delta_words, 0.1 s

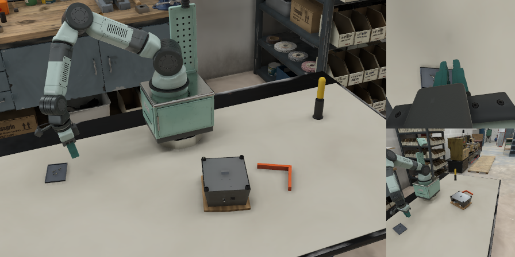R -485 1085 1538, 16 99 7, 39 0 -92, 11. Camera 1198, -2 54 84, 100 3 0

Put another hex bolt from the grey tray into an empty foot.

R left 47 down 30 away 11 tipnear 3 cw 1 tipleft 6
